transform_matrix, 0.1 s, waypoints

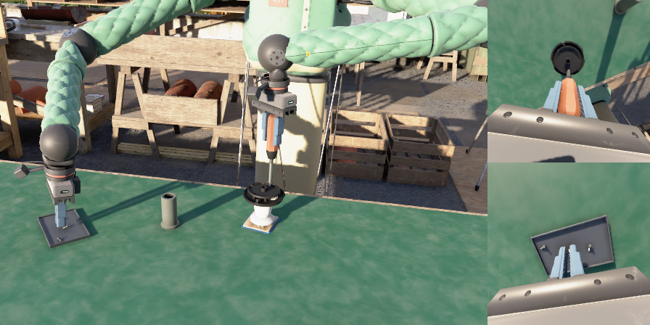R 853 -480 28, 8 -9 -99, -77 -64 0, 7. L 675 18 233, 0 0 -100, -64 -77 0, 29. Base. Camera 1753 144 668, -89 -16 -42, -19 98 3
right matrix: 0.638 -0.766 0.077 0.853 -0.761 -0.643 -0.089 -0.480 0.118 -0.002 -0.993 0.028; gripper: 0.007
left matrix: 0.768 -0.641 0.005 0.675 -0.641 -0.768 0.002 0.018 0.002 -0.004 -1.000 0.233; gripper: 0.029
base: 0.000 0.000 0.000

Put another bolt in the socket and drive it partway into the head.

right matrix: 0.637 -0.768 0.073 0.853 -0.764 -0.641 -0.079 -0.480 0.107 -0.005 -0.994 0.028; gripper: 0.009
left matrix: 0.768 -0.641 0.003 0.673 -0.641 -0.768 -0.001 0.016 0.003 -0.001 -1.000 0.233; gripper: 0.000
base: 0.000 -0.001 0.000
